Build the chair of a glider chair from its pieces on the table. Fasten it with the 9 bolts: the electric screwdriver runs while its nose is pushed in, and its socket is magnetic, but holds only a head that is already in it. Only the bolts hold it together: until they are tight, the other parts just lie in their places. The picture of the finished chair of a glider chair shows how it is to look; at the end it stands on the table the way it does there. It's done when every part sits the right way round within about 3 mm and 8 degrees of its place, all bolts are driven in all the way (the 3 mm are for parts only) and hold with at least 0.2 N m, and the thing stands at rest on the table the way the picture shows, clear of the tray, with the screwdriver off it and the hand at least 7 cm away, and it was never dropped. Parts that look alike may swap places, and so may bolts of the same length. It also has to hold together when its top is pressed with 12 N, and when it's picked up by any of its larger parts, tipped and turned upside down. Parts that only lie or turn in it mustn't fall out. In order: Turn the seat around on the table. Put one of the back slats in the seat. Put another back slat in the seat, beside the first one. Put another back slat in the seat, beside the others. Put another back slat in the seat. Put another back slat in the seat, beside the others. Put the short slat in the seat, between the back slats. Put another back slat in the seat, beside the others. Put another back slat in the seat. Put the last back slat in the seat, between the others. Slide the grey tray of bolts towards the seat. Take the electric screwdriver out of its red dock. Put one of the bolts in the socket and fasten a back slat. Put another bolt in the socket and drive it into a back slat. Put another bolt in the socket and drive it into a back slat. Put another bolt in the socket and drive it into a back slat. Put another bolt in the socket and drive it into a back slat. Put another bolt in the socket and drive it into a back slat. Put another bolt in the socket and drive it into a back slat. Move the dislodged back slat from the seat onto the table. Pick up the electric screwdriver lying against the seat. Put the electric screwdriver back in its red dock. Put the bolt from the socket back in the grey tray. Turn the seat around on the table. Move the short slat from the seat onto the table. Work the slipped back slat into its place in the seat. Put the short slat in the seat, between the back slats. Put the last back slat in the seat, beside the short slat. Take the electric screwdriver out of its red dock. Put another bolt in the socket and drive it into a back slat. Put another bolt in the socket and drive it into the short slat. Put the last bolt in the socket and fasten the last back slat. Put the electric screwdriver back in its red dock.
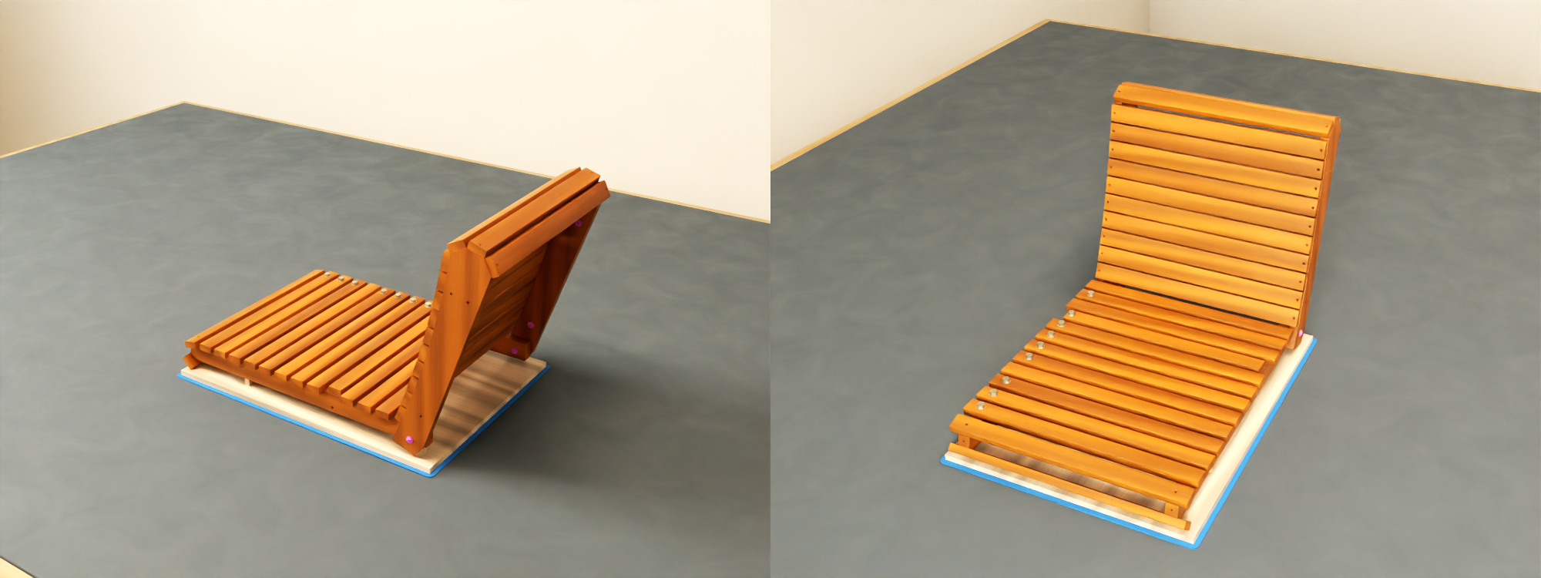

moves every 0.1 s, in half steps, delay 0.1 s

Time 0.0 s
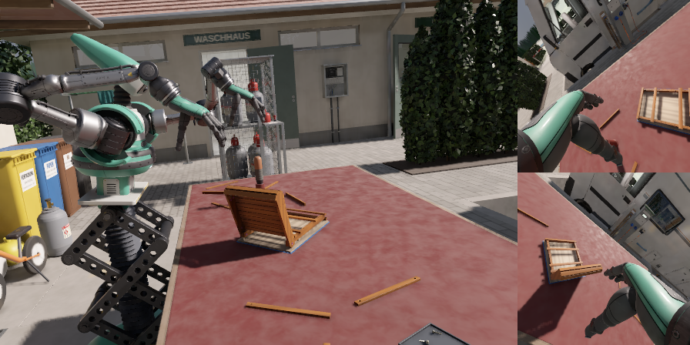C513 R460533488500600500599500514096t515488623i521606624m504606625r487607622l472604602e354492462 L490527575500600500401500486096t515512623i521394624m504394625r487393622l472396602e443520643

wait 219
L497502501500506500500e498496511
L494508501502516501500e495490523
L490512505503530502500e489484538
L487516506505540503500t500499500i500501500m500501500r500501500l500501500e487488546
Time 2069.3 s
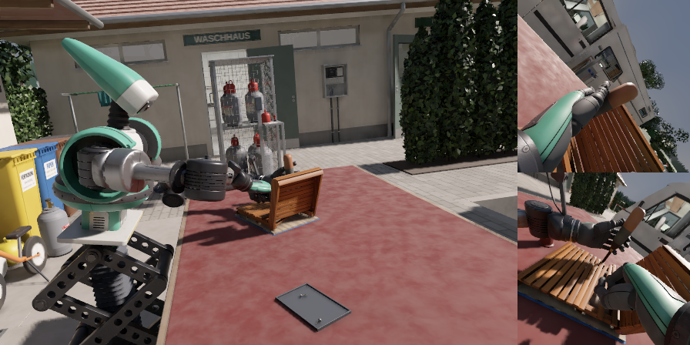C513 R497603555509596526583479552000t535565602i520542563m505541564r490538559l478538554e468548444 L523584568525487404403502474000t564405580i523419605m505416611r487421606l468431591e403599612

Lt499499500
Lt499499500i500501500
hold
Lt500500501
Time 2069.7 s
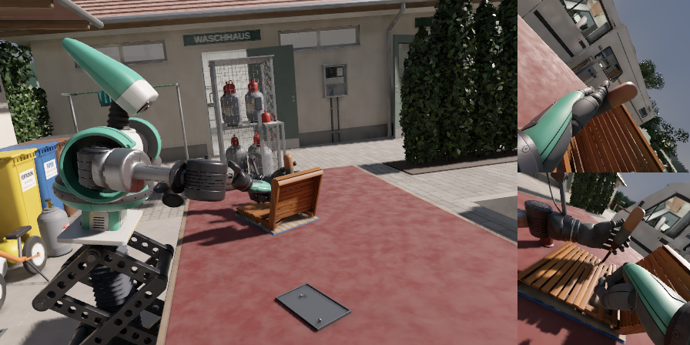C513 R497603555509596526583479552000t535565602i520542563m505541564r490538559l478538554e468548444 L523584568525487404403502474000t564404579i523419605m505416611r487421606l468431591e403599612

hold
Lt500501501
R496494499 Lt497499500
R485482505
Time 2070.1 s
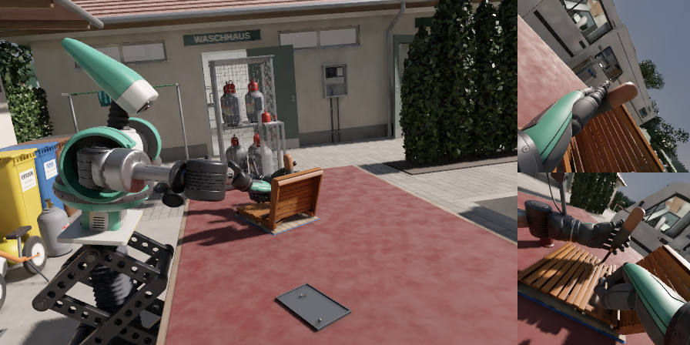C513 R497603555509596526583479552000t535565602i520542563m505541564r490538559l478538554e468548444 L523584568525487404403502474000t565404580i523420605m505416611r487421606l468431591e403599612

R471476505498498499500 Lt501501500
R448480499493492500500
R430494490487486501500e501482496
R417508481483482501500 Lt502502500
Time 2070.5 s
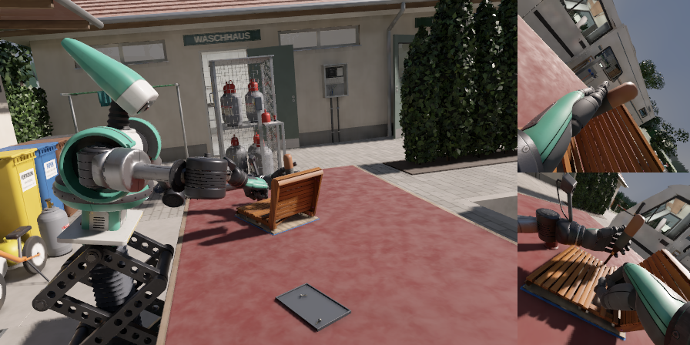C513 R492600555508597525582479554000t535565602i520542563m505541564r490538559l478538554e468546444 L523584568525487404403502474000t563404580i523420605m505416611r487421606l468431591e403599612

R415518476481480500500
R421520475481480500500e501492498
R430518478483482501500 Lt501500500
R440516482484486502500
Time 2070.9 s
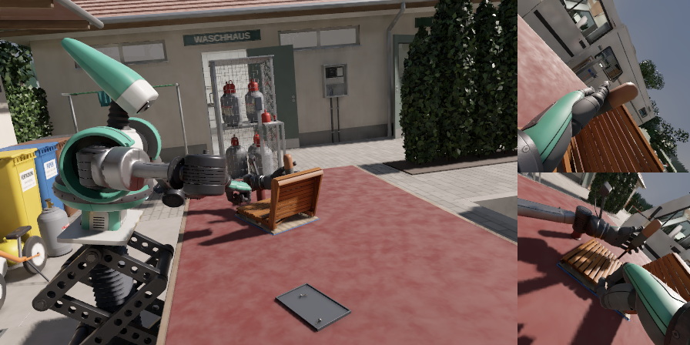C513 R474603550506599513573487567000t535565602i520542563m505541564r490538559l478538554e468544444 L523584568525487404403502474000t565405579i523420605m505416611r487421606l468431591e403599612

R451514487489488502500
R462510489492492502500 Lt500500501
R474506492494494501500e501492506
R486502496
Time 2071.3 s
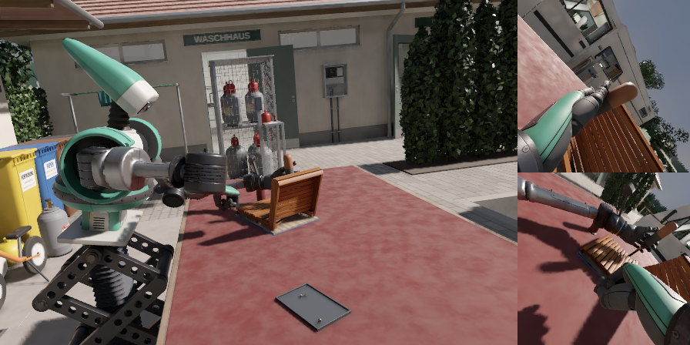C513 R465606547504600506568492573000t535565602i520542563m505541564r490538559l478538554e468544444 L523584568525487404403502474000t565405579i523420605m505416611r487421606l468431591e403599612

R496500499497498501500 Lt499500500
hold
Lt499500500
hold
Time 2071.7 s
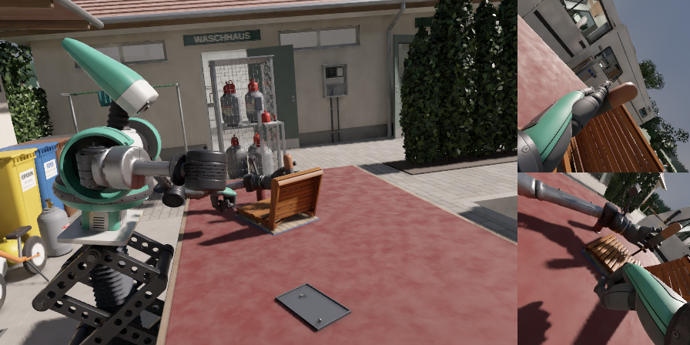C513 R463606546504600504567494574000t535565602i520542563m505541564r490538559l478538554e469542445 L523584568525487404403502474000t565405580i523420605m505416611r487421606l468431591e403599612

hold
hold
Lt500500501
hold
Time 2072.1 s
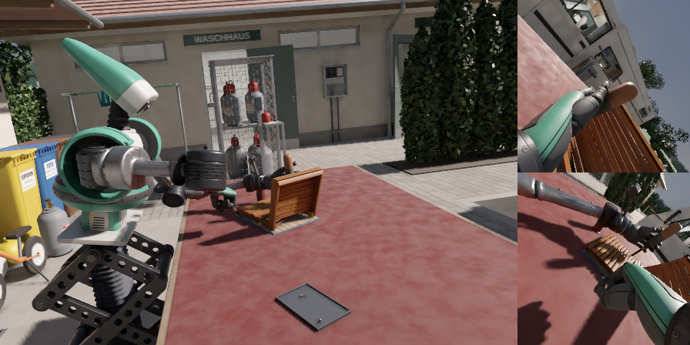C513 R463606547504600504567494574000t535565602i520542563m505541564r490538559l478538554e469542445 L523584568525487404403502474000t564405580i523420605m505416611r487421606l468431591e403599612

hold
Ri500500501
Rt507505499i500498516m500498508r500499502
Rt519515493i502521548m500508540r500498522l500498507
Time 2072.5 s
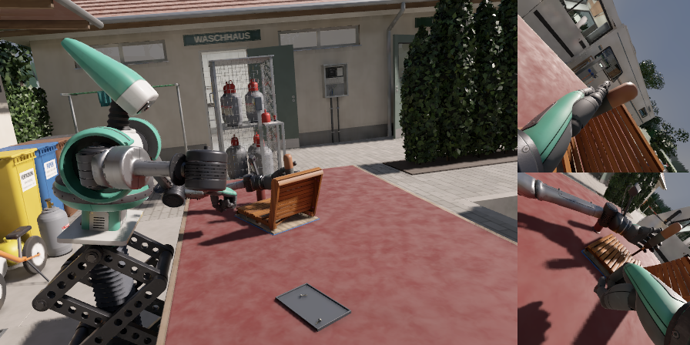C513 R463606547504600504567494574000t535565602i520542563m505541564r490538559l478538554e469542445 L523584568525487404403502474000t565404580i523420605m505416611r487421606l468431591e403599612

Rt523526484i507572550m499555561r497526556l496507536
Rt515532476i507600518m499604536r493583552l485547550
Rt503526477i504582486m499603499r493604519l477579528
Rm500558481l484576497 Lt500500499
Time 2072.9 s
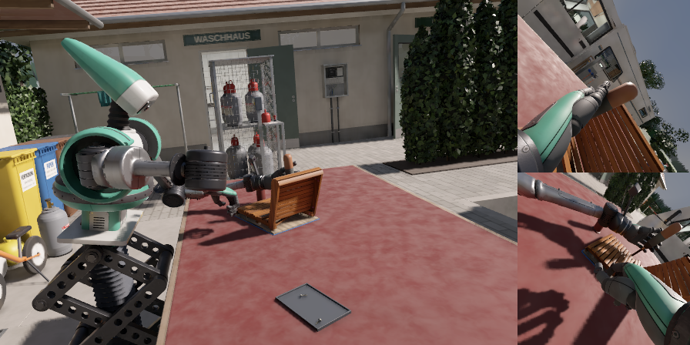C513 R463606547504600504567494574000t560589588i526604620m505589627r487561615l475544591e469542445 L523584568525487404403502474000t564404580i523420605m505416611r487421606l468431591e403599612

Rt495505496l497544481
Ri500503497m500507493r499510491l502515488
Rt499500500m500506494r499507493l501506495
hold
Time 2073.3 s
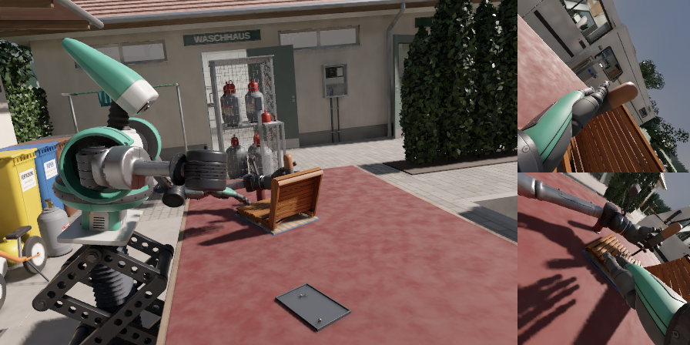C513 R463606547504600504567494574027t556604575i526643597m505648607r483640603l459620588e469542445 L523584568525487404403502474000t564404579i523420605m505416611r487421606l468431591e403599612

Rm500502498 Lt500501501
hold
hold
hold
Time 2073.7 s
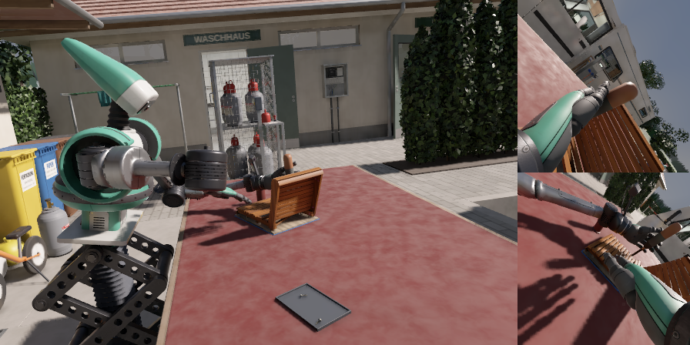C513 R463606547504600504567494574030t555604574i527643597m504653602r482645597l460623585e469542445 L523584568525487404403502474000t564404579i523420605m505416611r487421606l468431591e403599612

hold
Lt500499500
hold
Li499500500
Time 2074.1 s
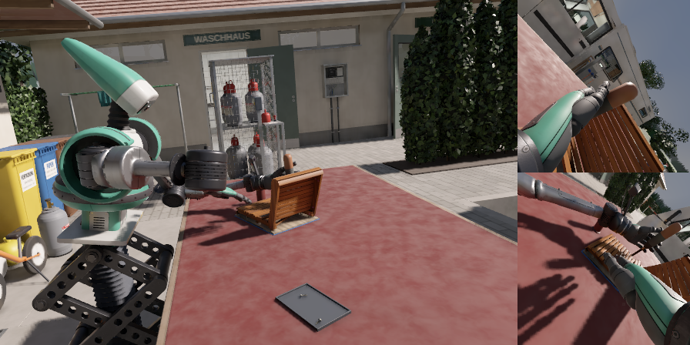C513 R463606547504600504567494574030t555604574i527643597m504653602r482645597l460623585e469542445 L523584568525487404403502474000t564405580i523420605m505416611r487421606l468431591e403599612

hold
Lt500501501
hold
Li501500500
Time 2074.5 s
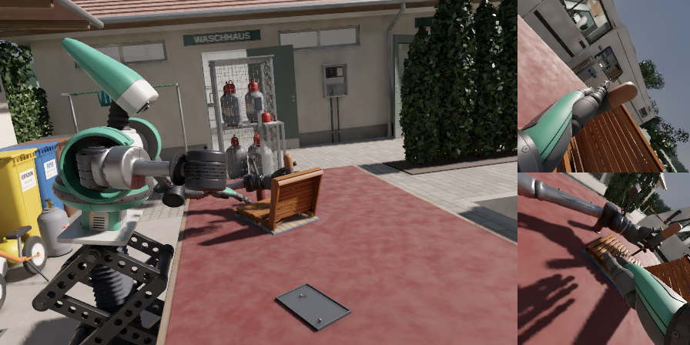C513 R463606547504600504567494574030t555604574i527643597m504653602r482645597l460623585e469542445 L523584568525487404403502474000t564404580i522420605m505416611r487421606l468431591e403599612

Lt501501500
hold
hold
hold
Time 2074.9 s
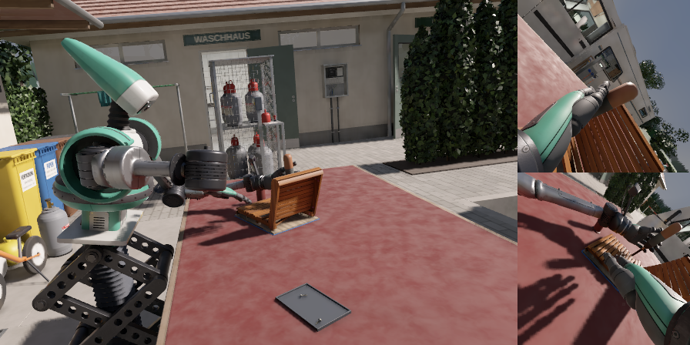C513 R463606547504600504567494574030t555604574i527643597m504653602r482645597l460623585e469542445 L523584568525487404403502474000t564404580i523419605m505416611r487421606l468431591e403599612

hold
hold
hold
hold
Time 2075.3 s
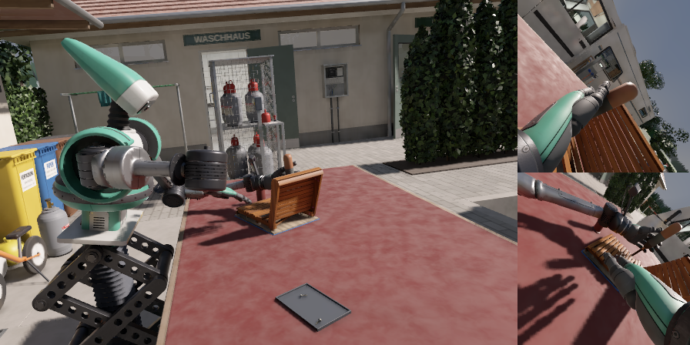C513 R463606547504600504567494574030t555604574i527643597m504653602r482645597l460623585e469542445 L523584568525487404403502474000t565405580i523419605m505416611r487421606l468431591e403599612

hold
hold
Li500501500
hold
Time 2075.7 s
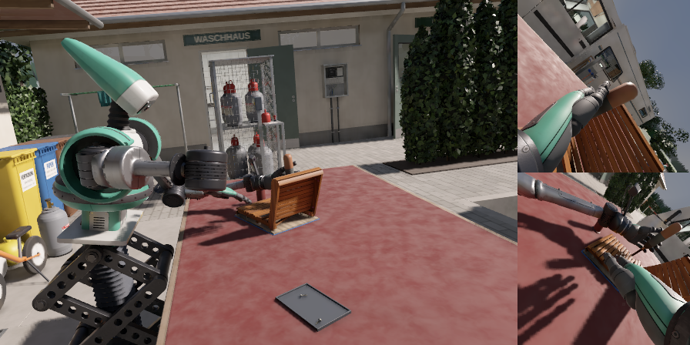C513 R463606547504600504567494574030t555604574i527643597m504653602r482645597l460623585e469542445 L523584568525487404403502474000t565405580i523419605m505416611r487421606l468431591e403599612

hold
hold
Lt500499500
hold
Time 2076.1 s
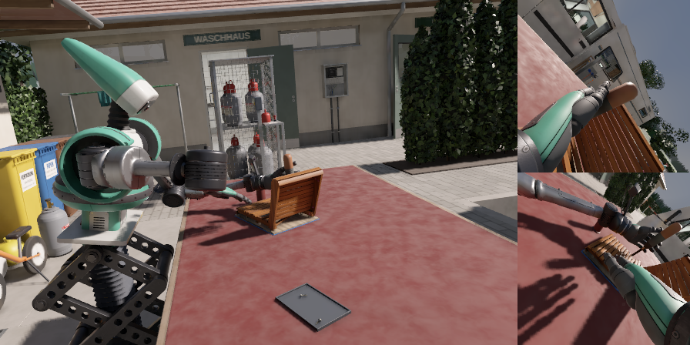C513 R463606547504600504567494574030t555604574i527643597m504653602r482645597l460623585e469542445 L523584568525487404403502474000t565405580i523420605m505416611r487421606l468431591e403599612

hold
Lt500501501
Lt496498500
Lt501502501
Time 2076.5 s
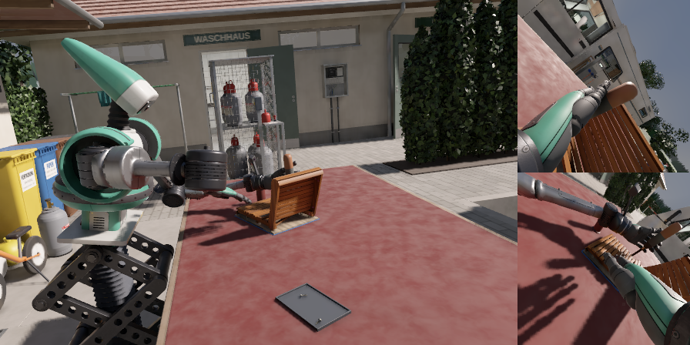C513 R463606547504600504567494574030t555604574i527643597m504653602r482645597l460623585e469542445 L523584568525487404403502474000t565404580i523420605m505416611r487421606l468431591e403599612

Lt500501500
Lt500501500
Li500500499
Lt501500500
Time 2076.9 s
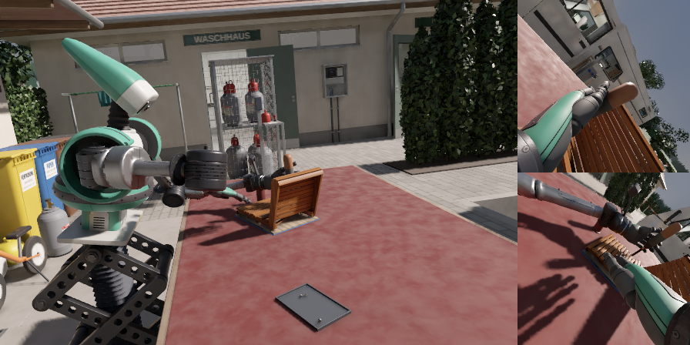C513 R463606547504600504567494574030t555604574i527643597m504653602r482645597l460623585e469542445 L523584568525487404403502474000t564404580i523420605m505416611r487421606l468431591e403599612

hold
hold
hold
hold
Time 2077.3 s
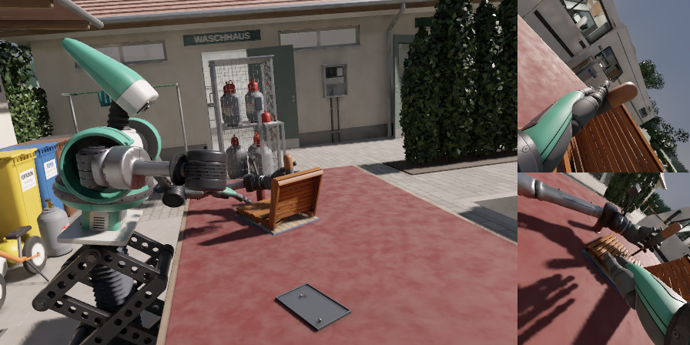C513 R463606547504600504567494574030t555604574i527643597m504653602r482645597l460623585e469542445 L523584568525487404403502474000t565404580i523420604m505416611r487421606l468431591e403599612

hold
Li499500500
Lt500501501
Li500500501
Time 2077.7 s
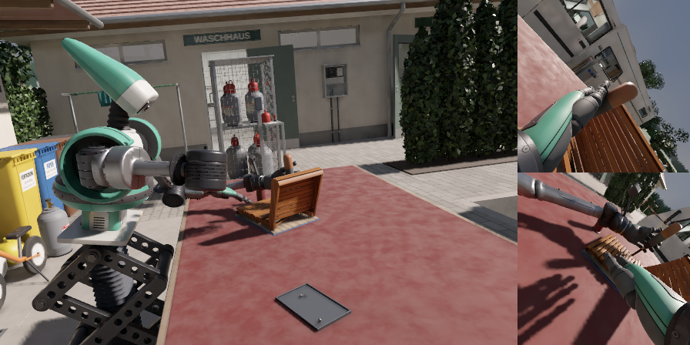C513 R463606547504600504567494574030t555604574i527643597m504653602r482645597l460623585e469542445 L523584568525487404403502474000t565404580i523420604m505416611r487421606l468431591e403599612

hold
hold
hold
hold
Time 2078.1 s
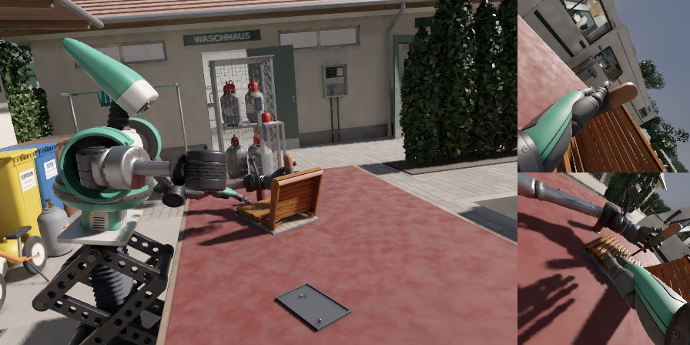C513 R463606547504600504567494574030t555604574i527643597m504653602r482645597l460623585e469542445 L523584568525487404403502474000t565405580i523419605m505416611r487421606l468431591e403599612

hold
hold
Lt500500499i500501499
hold
